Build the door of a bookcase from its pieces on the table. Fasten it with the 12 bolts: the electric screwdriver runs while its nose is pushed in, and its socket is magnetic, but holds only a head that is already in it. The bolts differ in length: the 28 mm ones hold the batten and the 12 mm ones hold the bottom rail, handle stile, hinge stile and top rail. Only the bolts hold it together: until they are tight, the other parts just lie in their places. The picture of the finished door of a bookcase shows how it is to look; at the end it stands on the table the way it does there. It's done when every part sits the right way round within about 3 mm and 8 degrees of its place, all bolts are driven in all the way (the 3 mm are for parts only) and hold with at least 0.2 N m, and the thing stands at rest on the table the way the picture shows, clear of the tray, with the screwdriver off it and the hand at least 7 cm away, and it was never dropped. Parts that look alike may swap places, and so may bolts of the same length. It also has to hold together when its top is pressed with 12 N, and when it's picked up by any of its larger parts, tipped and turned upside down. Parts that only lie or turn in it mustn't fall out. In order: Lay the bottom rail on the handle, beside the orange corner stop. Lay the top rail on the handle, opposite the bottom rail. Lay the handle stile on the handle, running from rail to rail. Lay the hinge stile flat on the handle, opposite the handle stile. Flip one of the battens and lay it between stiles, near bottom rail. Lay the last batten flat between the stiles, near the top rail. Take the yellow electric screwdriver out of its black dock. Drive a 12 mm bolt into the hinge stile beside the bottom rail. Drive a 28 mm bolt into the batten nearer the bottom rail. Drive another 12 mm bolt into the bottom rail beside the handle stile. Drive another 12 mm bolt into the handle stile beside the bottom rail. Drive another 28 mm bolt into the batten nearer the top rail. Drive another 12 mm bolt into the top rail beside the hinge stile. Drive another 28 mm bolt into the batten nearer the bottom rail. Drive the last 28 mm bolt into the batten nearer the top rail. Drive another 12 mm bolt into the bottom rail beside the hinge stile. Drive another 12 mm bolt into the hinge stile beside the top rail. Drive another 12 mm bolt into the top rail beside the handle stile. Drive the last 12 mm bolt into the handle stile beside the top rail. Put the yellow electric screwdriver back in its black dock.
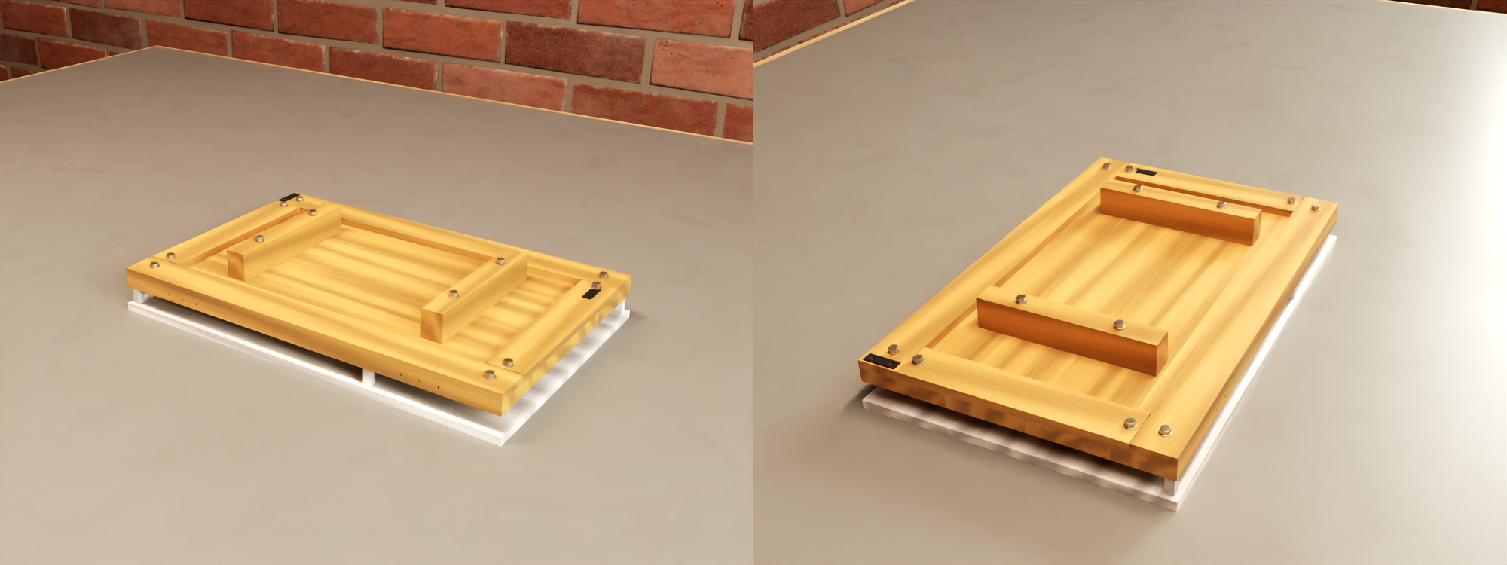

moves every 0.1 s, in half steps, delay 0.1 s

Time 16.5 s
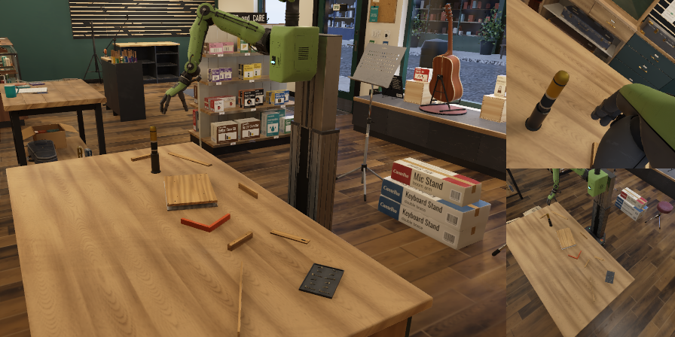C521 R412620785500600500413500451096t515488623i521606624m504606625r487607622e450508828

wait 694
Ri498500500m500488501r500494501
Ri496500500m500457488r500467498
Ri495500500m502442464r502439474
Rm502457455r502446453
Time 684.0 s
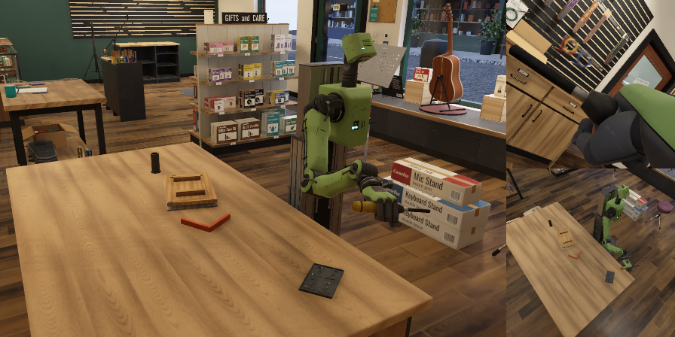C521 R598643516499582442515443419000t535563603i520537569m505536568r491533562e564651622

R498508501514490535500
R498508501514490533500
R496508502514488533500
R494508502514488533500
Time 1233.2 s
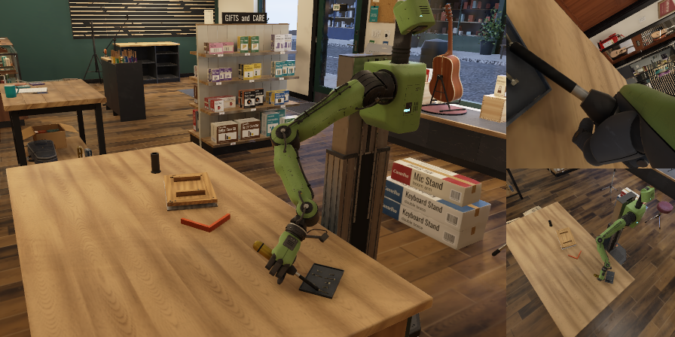C521 R520685521452588499473484405000t535564602i520538567m505537567r491534561e533604604

R511498495
R511498495
R508498499501502502500
R506498504501506502500
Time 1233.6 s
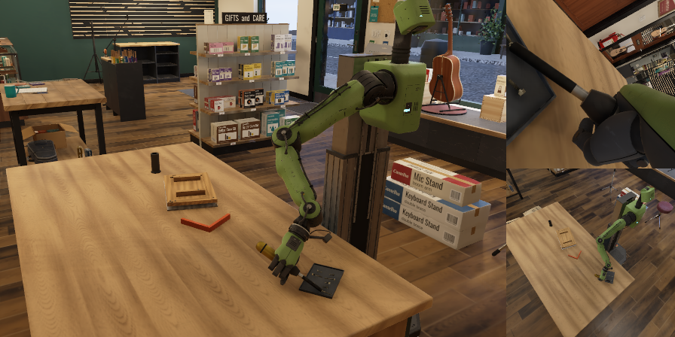C521 R522685520452588499473485405000t535564602i520538567m505537567r491534561e534606604

Ri501509490
hold
R503496497
hold
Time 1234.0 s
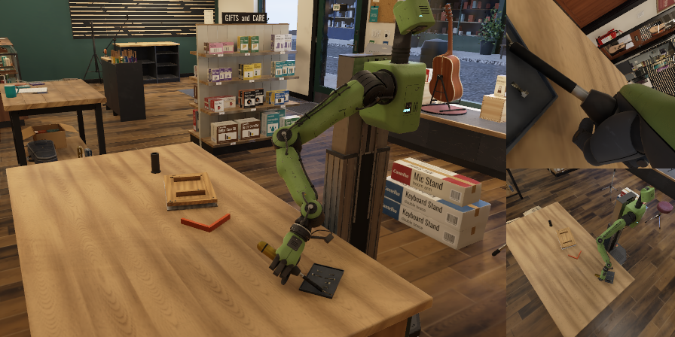C521 R522685521453588500470484406000t535564602i520538567m505537567r491534561e534607604

R504492498
R504488498
R505486496m501508493
R505486496499500503500
R505486496
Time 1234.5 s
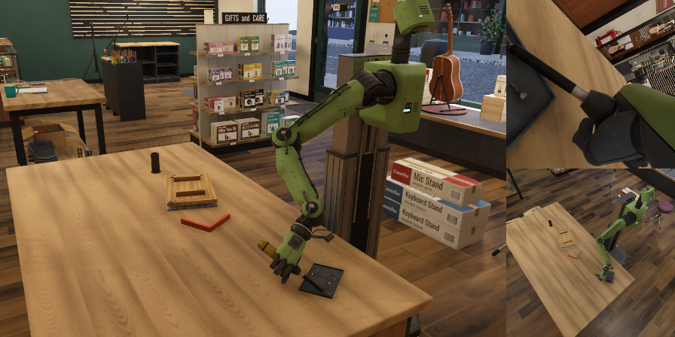C521 R522684521452588500471484406000t535564602i520538567m506537567r491534561e534606604

R505488496
R503492497
R500492500500498500500m500508494
R496488502498498501500
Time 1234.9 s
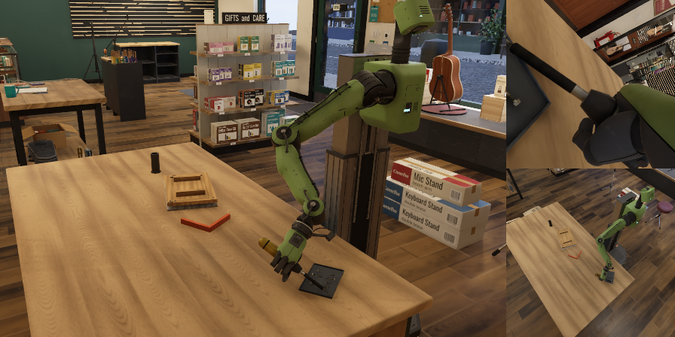C521 R523682520451587499471483406000t535564602i520538567m506537567r491534561e533605603

R494482502498498501500
R496476502496498502500i502509490m499508493
R498476501496498502500
R500484500
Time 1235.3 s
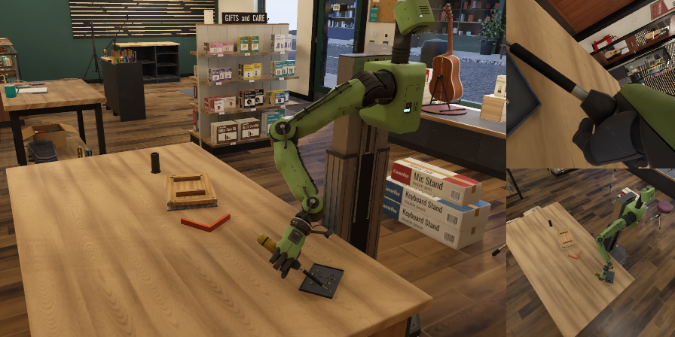C521 R522679520450587497473481406000t535564602i520538567m506537567r491534561e531599602

R501494502i501509490
Rr499508494
hold
hold
hold
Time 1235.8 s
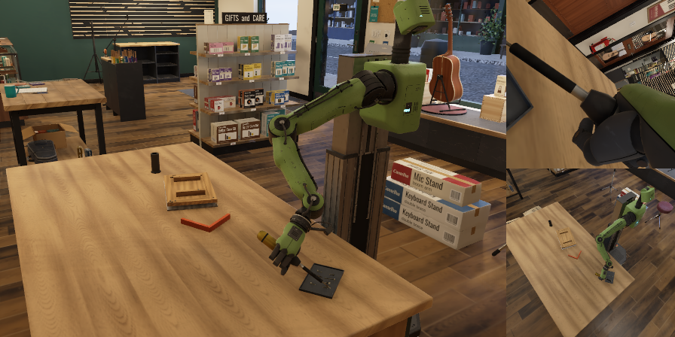C521 R521677520450586496473480406000t535564602i520538567m505537567r490534561e530596601

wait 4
Ri500509490
hold
Rr499507493
hold
hold
Ri501509490
hold
hold
Rm501508493
hold
hold
hold
Rr500508493
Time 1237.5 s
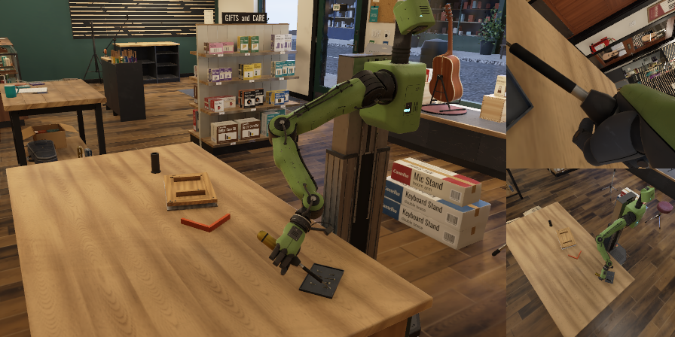C521 R521677520450586496473480406000t535564602i520538567m506537567r490534561e530596601

Rm500508493
hold
hold
Rm499508493
Ri502509490
hold
hold
hold
Ri501509490
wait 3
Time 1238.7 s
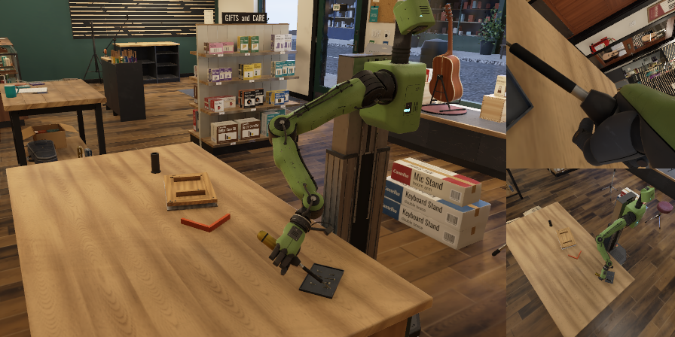C521 R521677520450586496473480406000t535564602i520538567m505537567r491534561e530596601

hold
hold
hold
Ri500509490
Rm500508493
hold
hold
Ri501509490
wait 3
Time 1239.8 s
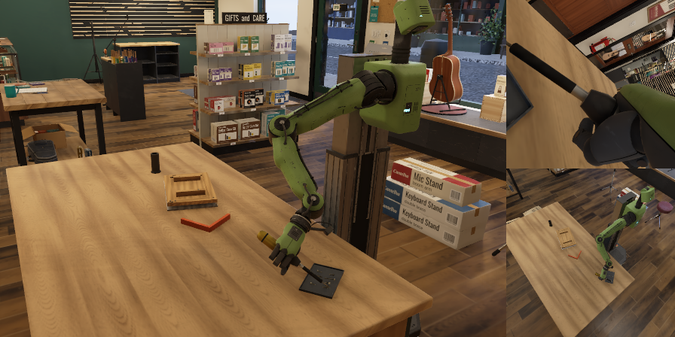C521 R521677520450586496473480406000t535564602i520538567m505537567r491534561e530596601

hold
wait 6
Rm501508494r499508494
hold
hold
